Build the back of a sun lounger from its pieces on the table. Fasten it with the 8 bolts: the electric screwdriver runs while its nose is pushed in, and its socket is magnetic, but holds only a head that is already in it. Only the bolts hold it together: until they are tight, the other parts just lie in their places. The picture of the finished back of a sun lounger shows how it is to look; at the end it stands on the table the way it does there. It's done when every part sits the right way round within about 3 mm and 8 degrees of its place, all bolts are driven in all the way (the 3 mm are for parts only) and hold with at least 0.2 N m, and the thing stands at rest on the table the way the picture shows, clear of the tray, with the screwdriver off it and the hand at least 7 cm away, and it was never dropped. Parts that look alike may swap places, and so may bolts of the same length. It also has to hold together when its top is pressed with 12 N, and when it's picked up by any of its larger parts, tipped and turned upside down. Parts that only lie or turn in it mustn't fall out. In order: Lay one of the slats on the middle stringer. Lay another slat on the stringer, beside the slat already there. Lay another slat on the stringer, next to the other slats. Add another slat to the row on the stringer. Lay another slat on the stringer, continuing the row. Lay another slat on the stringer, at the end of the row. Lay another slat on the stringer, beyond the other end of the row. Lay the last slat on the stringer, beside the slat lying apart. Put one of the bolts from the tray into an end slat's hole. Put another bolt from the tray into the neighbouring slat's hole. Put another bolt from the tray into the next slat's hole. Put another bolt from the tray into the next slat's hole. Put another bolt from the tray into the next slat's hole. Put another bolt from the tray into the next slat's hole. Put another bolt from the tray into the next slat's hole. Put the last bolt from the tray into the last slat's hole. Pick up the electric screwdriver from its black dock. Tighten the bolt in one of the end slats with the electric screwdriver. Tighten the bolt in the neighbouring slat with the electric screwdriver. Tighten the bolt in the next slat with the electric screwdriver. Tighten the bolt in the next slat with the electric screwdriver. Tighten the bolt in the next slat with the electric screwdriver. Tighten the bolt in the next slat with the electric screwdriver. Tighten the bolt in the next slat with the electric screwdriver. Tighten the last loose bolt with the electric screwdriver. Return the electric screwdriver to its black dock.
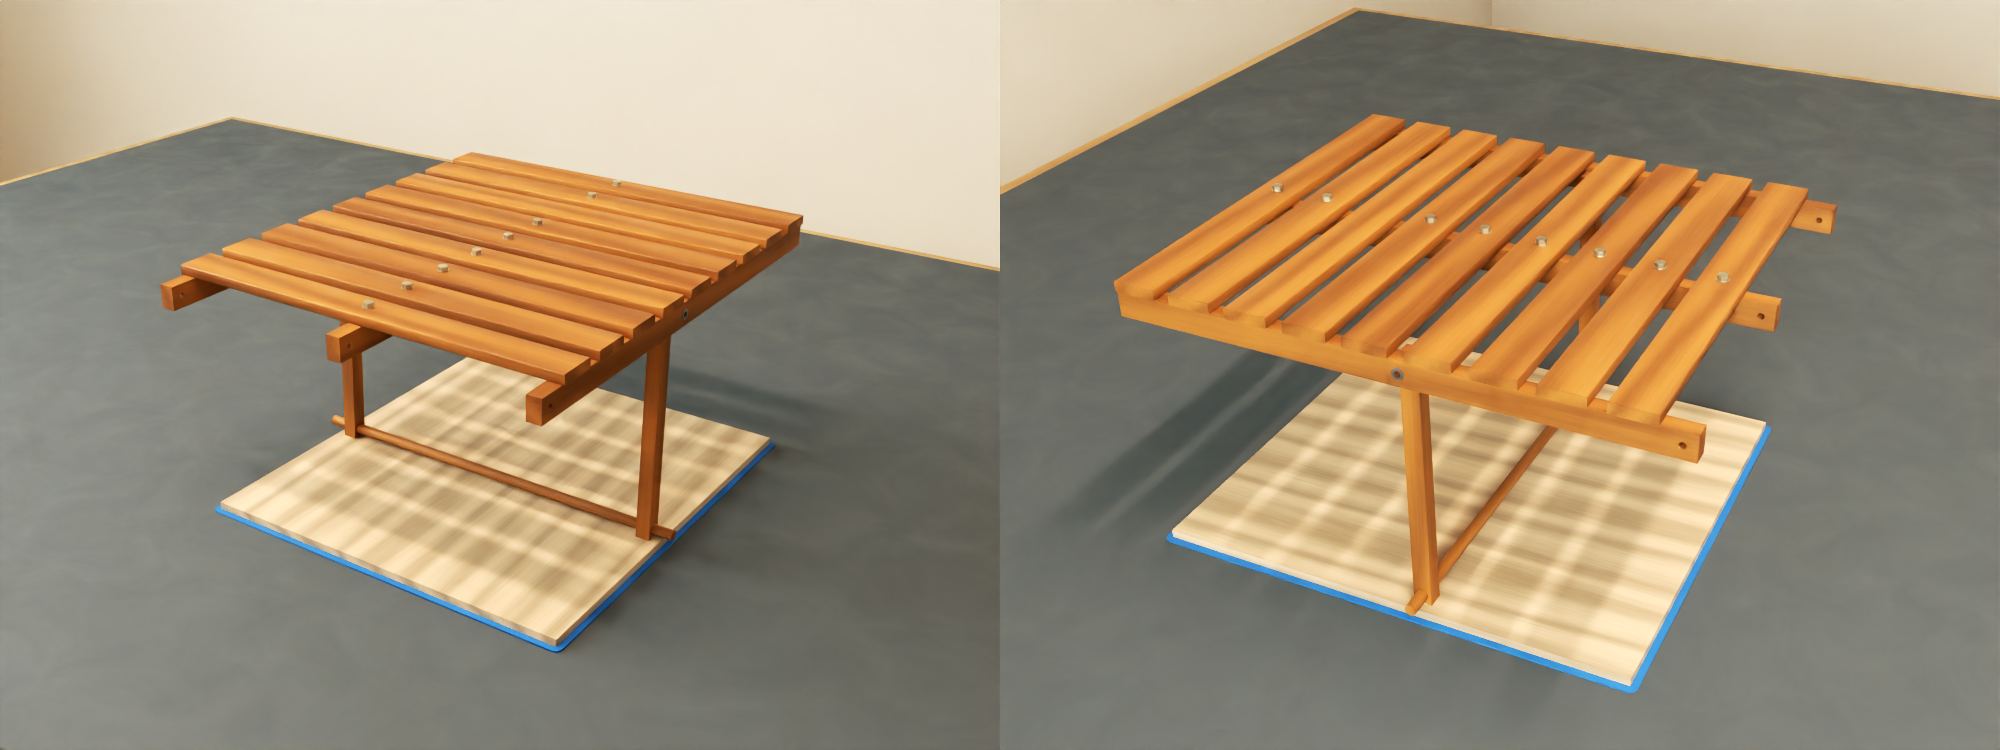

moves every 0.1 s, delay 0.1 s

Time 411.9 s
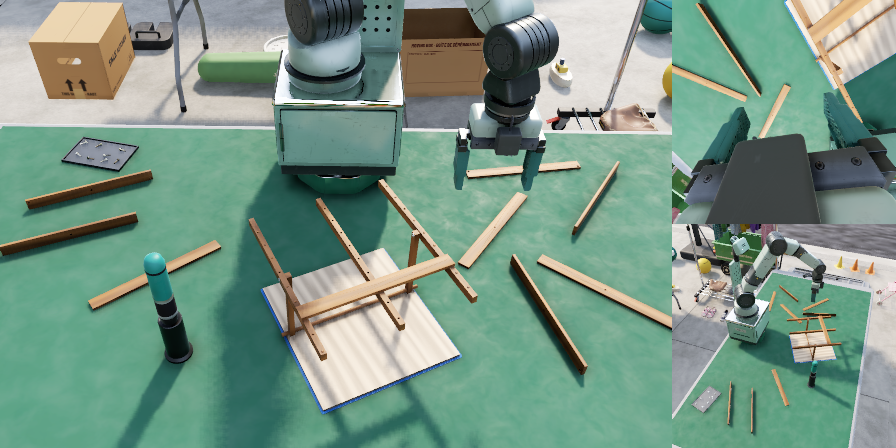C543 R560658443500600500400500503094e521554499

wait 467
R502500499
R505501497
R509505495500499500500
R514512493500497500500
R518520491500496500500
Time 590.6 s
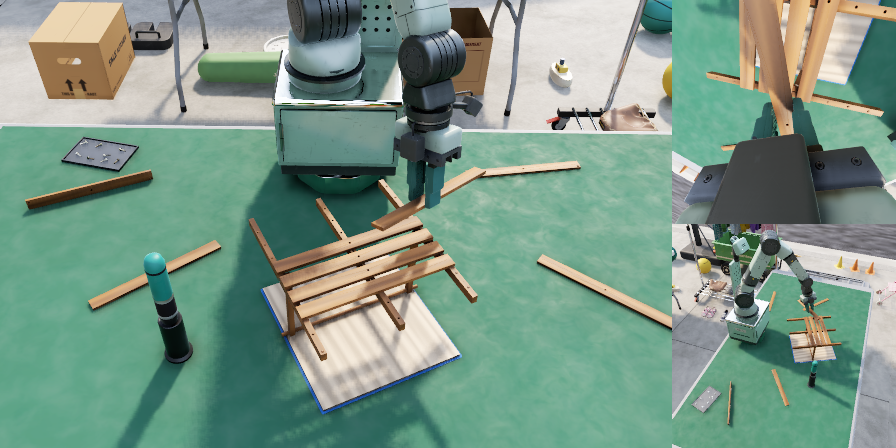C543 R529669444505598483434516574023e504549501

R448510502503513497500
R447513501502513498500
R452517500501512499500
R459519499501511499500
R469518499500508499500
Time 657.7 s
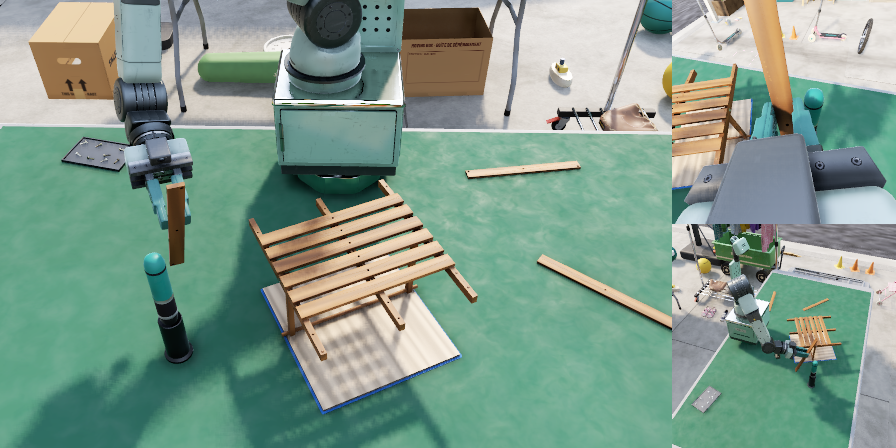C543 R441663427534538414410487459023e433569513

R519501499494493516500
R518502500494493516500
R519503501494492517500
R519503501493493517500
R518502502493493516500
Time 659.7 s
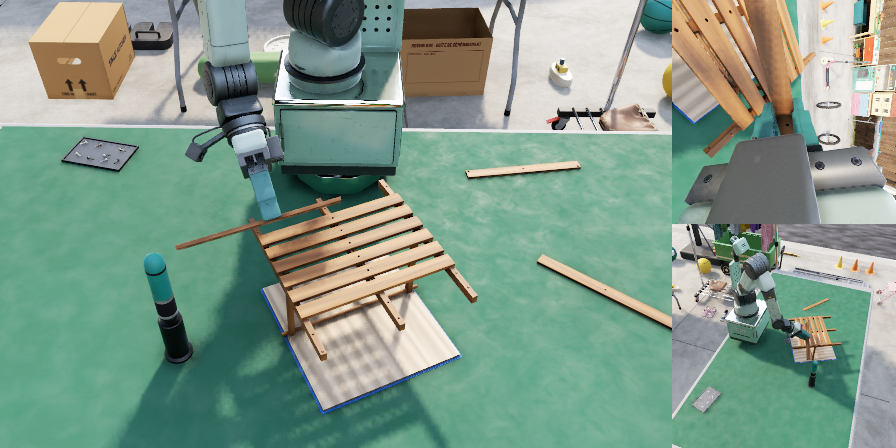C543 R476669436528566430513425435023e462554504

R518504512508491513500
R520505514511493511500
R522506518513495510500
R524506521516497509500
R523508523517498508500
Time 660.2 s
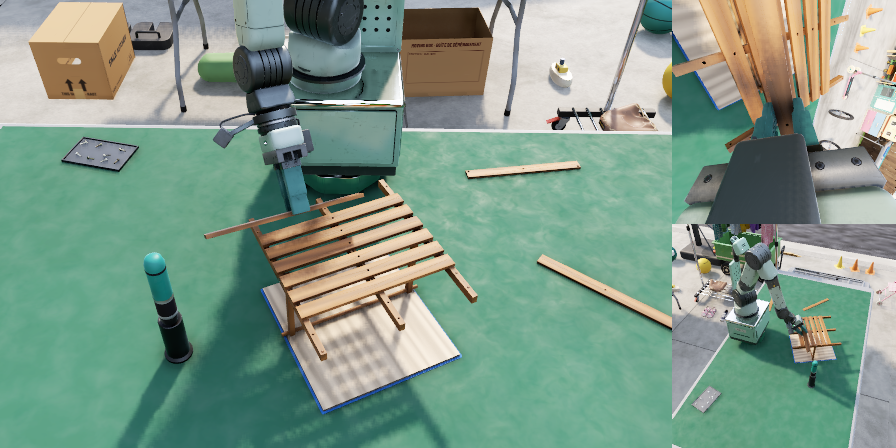C543 R486671443522581446533442426023e473549506

R522510524518499507500
R520512526518500506500
R519512526517500506500
R517513525515500506500e499505489
R514514523513500505500
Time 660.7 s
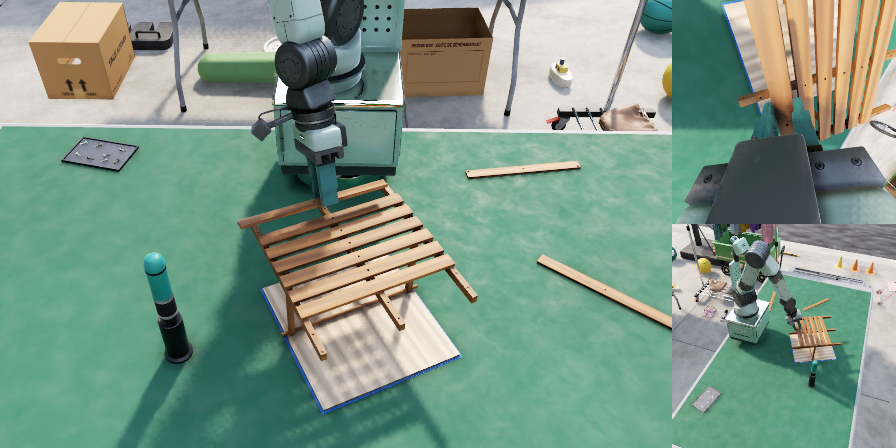C543 R496677456511596474540472413023e475548507

R510512518509500503500
R506510513506500502500
R503506507
R501503503
hold
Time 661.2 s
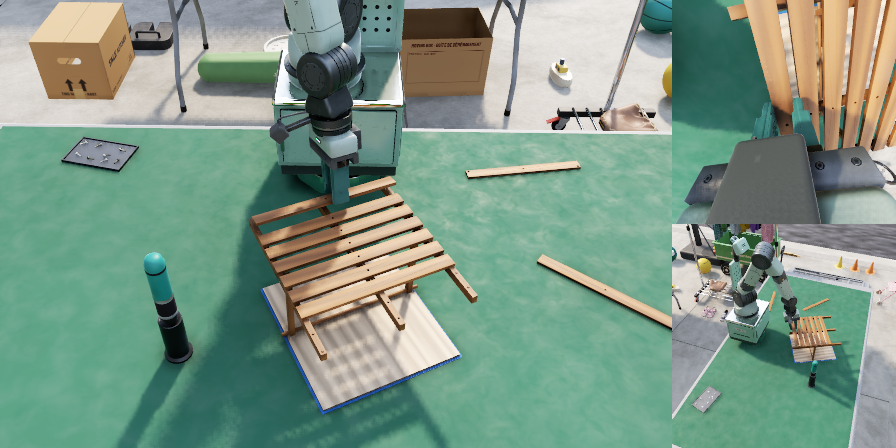C543 R500682463506599486541484410023e477550502

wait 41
R500501500
R499502500
R499504500501499500500
R499505500
R499505500
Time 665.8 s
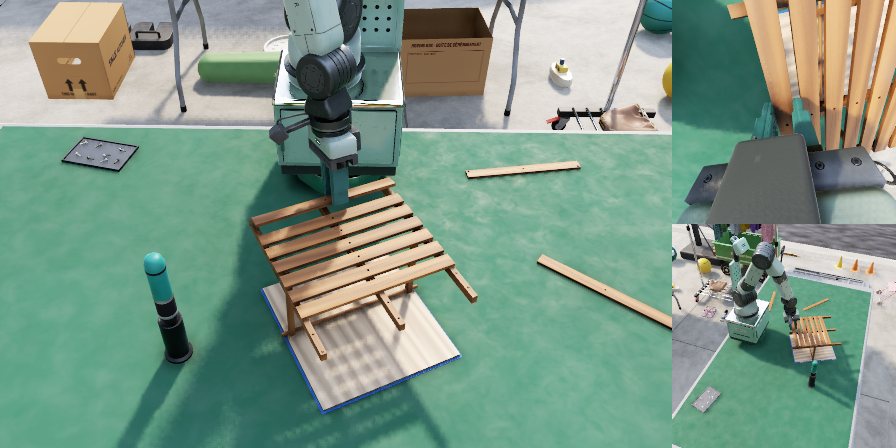C543 R500683463506599486541485410023e478550500

R499504500
R499503499
R500501499500500500515
R500500499500501500507
R500500500
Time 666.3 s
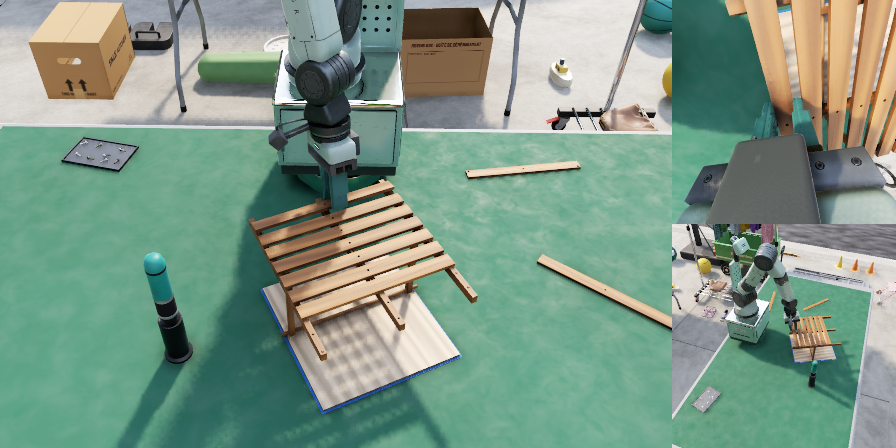C543 R499684463507599486541485410023e478551498

hold
hold
hold
hold
hold
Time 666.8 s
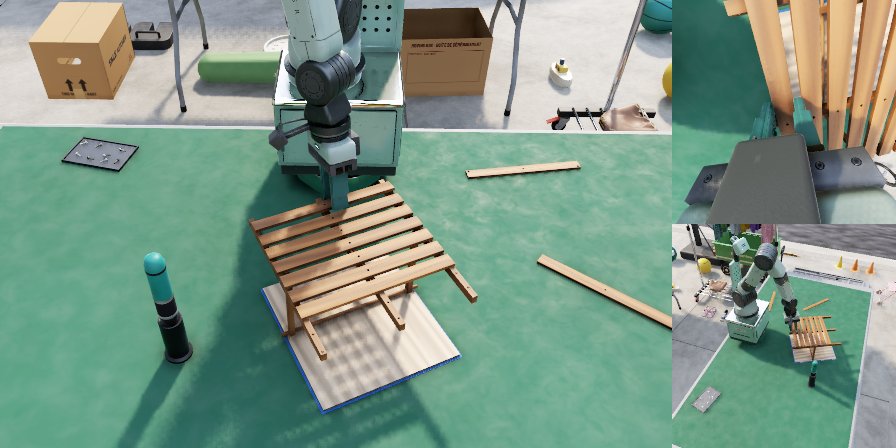C543 R499684463506599486541485410030e479551498

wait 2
R500500499
R500500498
R500500498
R500499498
R501499498
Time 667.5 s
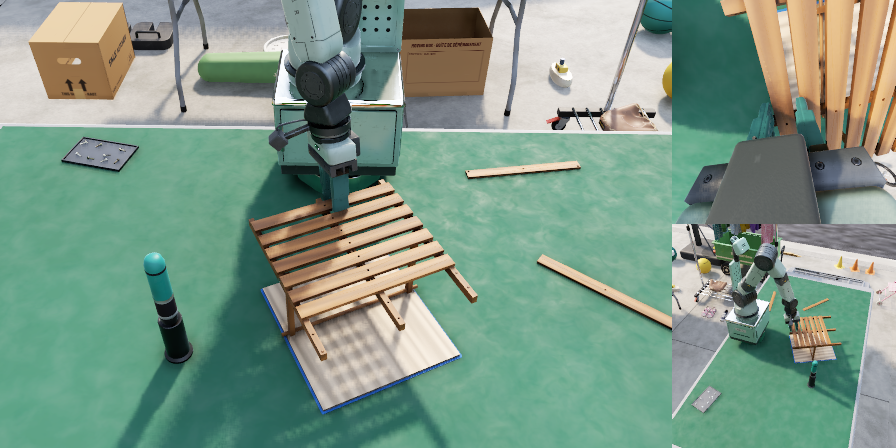C543 R499684462506599486541485410030e478552498

R501500498
hold
R501501499
hold
R500500500
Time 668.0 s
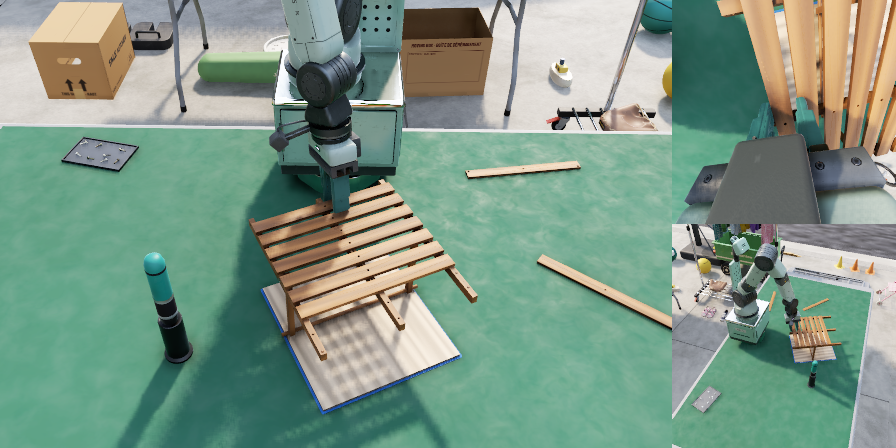C543 R500685462506599487541485410030e478552498

R499500500
hold
hold
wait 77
R500498500
R501495501
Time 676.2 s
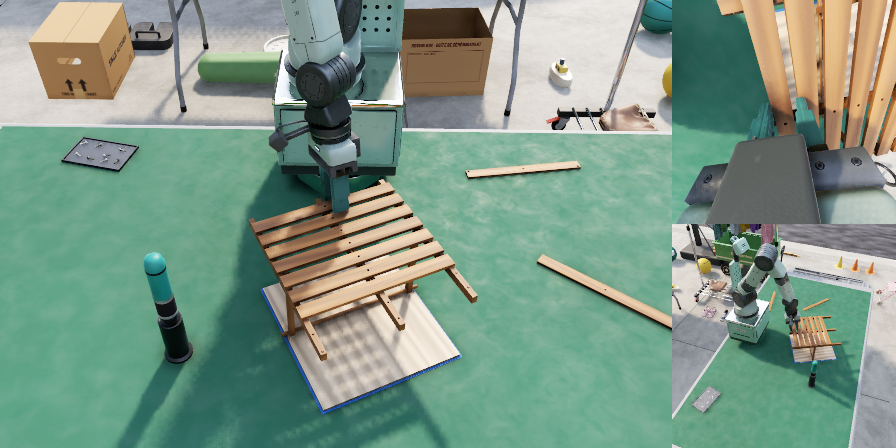C543 R500685462506599486541485410030e478552498

R506490501
R514485502
R524483502501500500500
R533485503501501501500
R541489505501502501508
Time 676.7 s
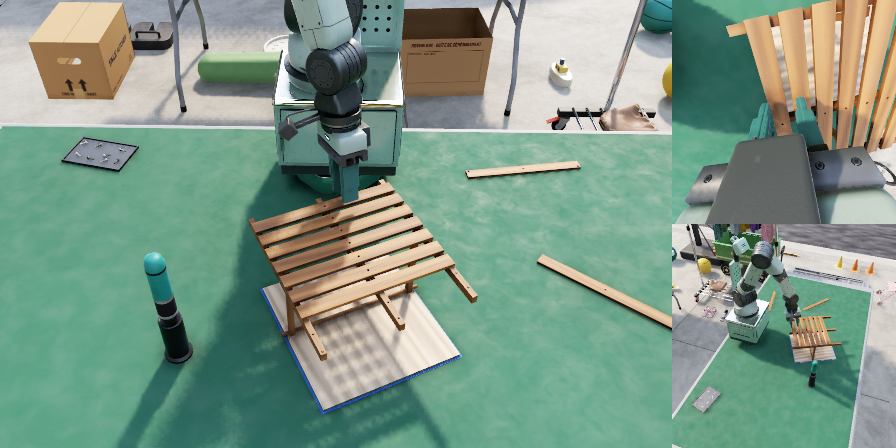C543 R507678463506599487540486410030e480549503

R549493508501503500500
R553498510502504500500
R551504512502503500500
R549507514502503500500
R550507518502503500500
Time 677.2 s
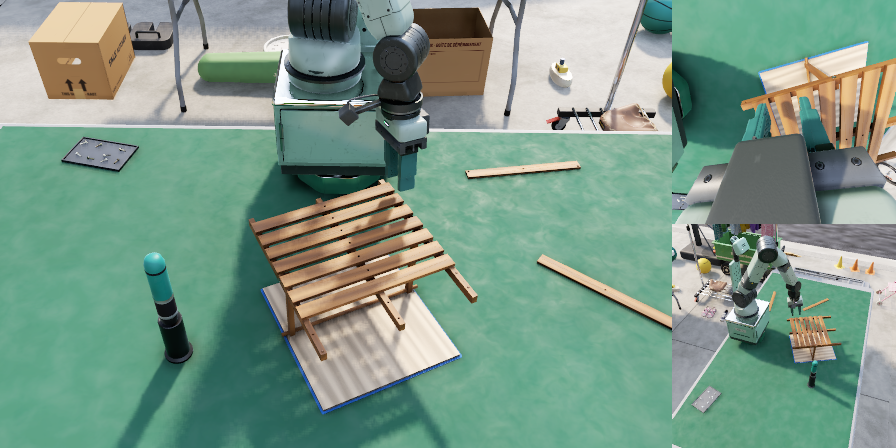C543 R530676467504599489536488407038e493549501

R549508521501504500500
R547511523501503501500
R547512525502503500500
R543512525502503500500
R543512527502503500500
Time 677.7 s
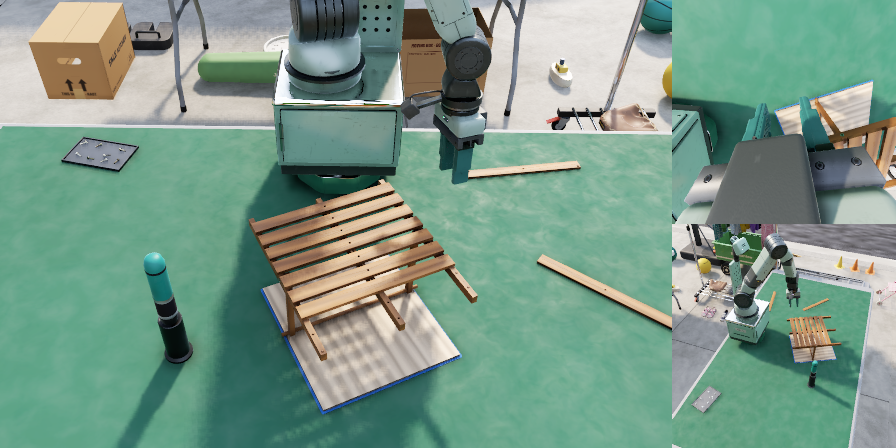C543 R555681478503600492530491405038e512553496

R543513530501503500500
R540516532501504500500
R536519533502504500500
R532520533502503500500
R531520536502503500500
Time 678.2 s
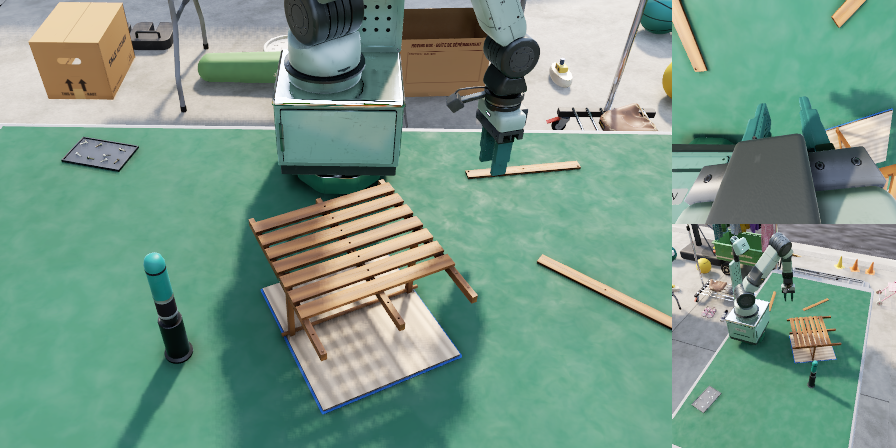C543 R576689494501600494524494403038e533561497

R530520537502503500500
R530521538501503500500
R530524539501503500500
R528525538502503500500
R526527539502503500500
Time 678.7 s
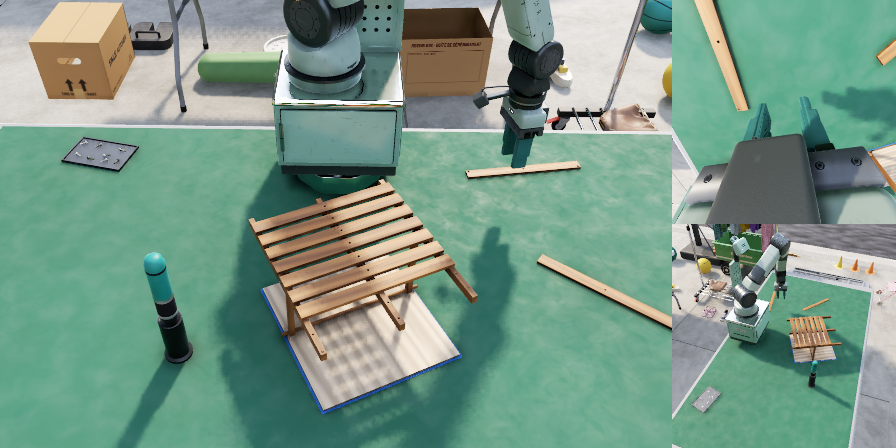C543 R593702516500600497518497402038e556573506

R524529539502503500500
R522528536501503499500
R519525530501502499500
R514520522e517520512
R509515514501501500500
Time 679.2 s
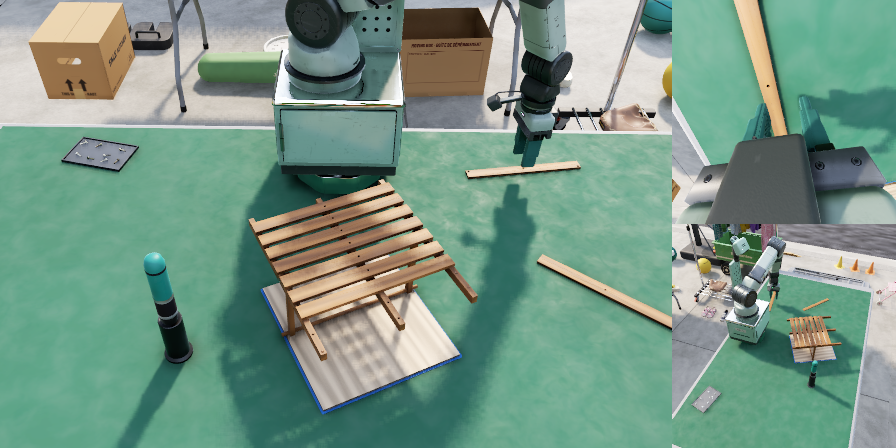C543 R604715533500600500514500401038e569584515

R505509508
R502504503
hold
R500500500
hold
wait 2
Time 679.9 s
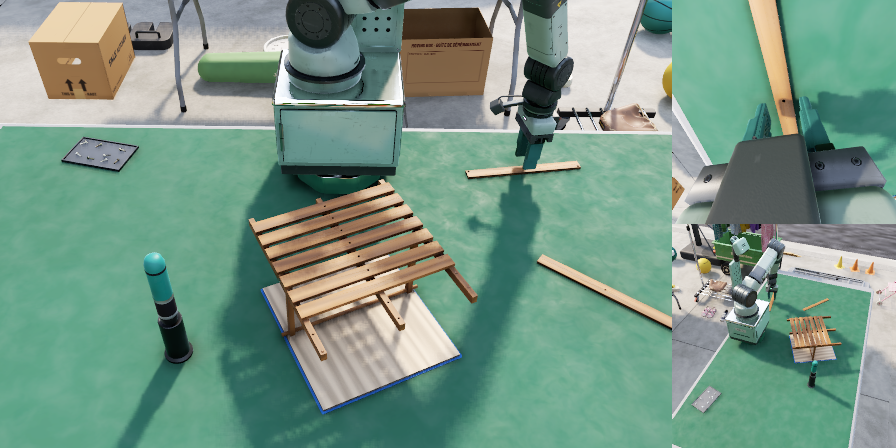C543 R606719537500600500513500401038e572589517

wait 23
R500501500
R501503500
R501507499
R500509499
R500510500
R500510500
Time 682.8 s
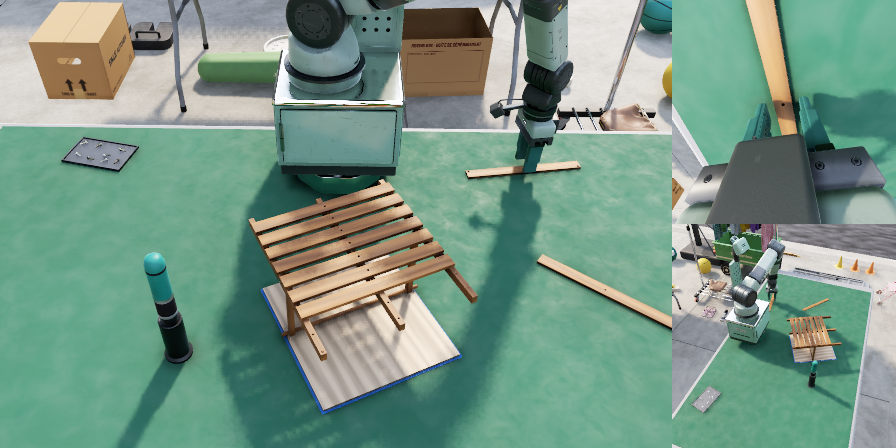C543 R607722537500600501513501401038e573591517

R500508500
R500506500
hold
R500502500
hold
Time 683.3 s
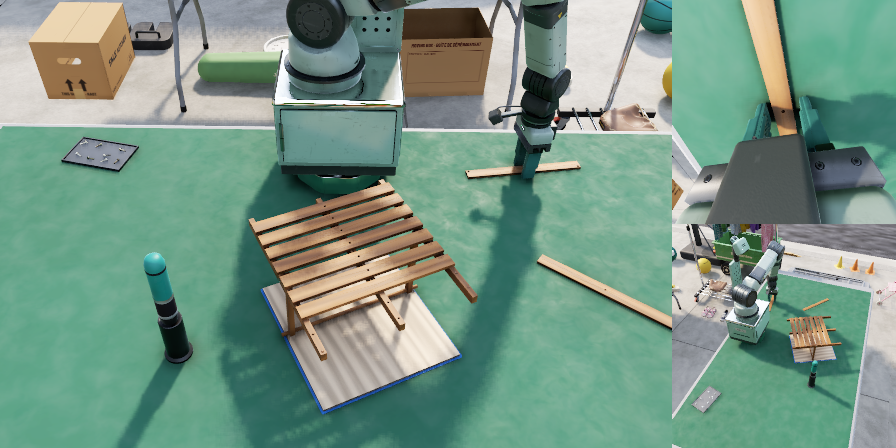C543 R607725537500600501513500401038e575594518

R500500500500499500462
hold
hold
hold
hold
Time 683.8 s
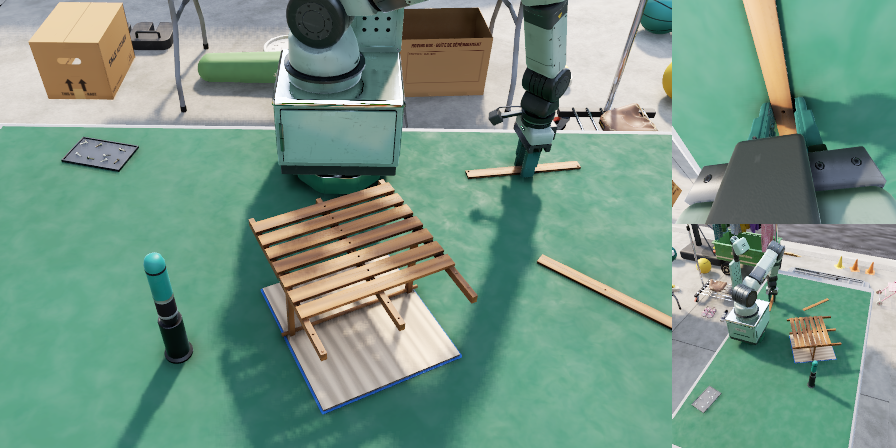C543 R607725537500600501514500401024e575594518

hold
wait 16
R501497500
R501493500499500500500
R501489497498500500500
R500487492496500499500
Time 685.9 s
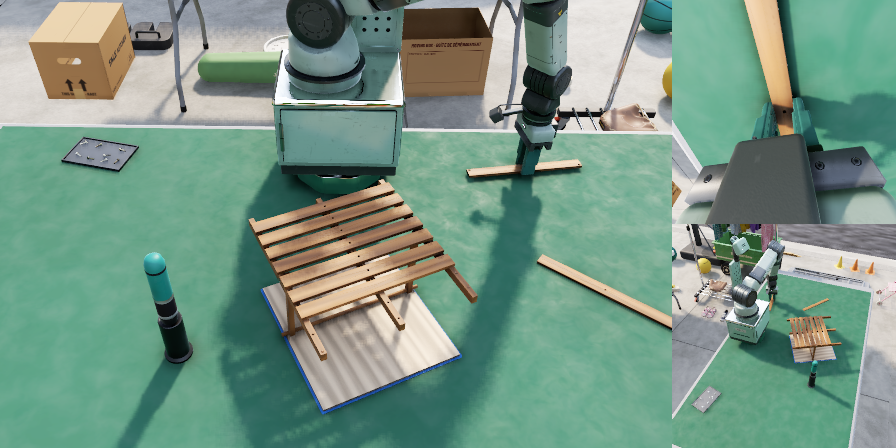C543 R607724537500600500514500401023e574593518

R501485483492500499500
R502486476488500499500
R503487471484501498500
R504486467481500498500
R505485464481500498500
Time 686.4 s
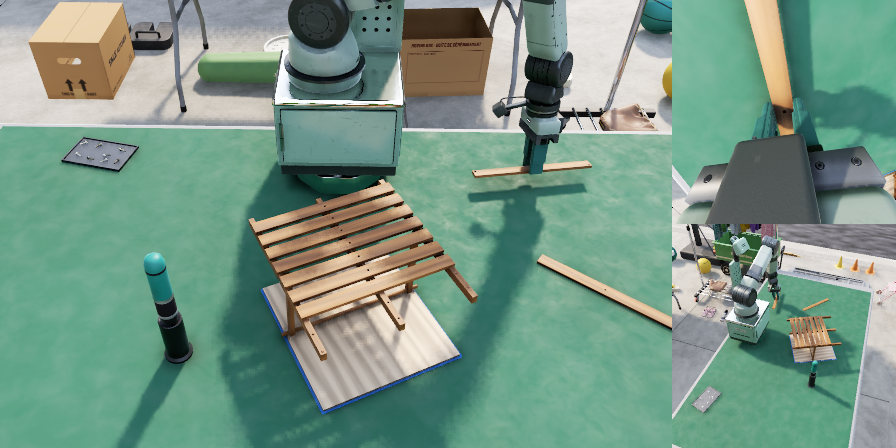C543 R608716524503597477513477404023e573585530

R505483462480500497500
R505482463480500497500
R505479464480500498500
R504476465480500498500
R504474468480500497500
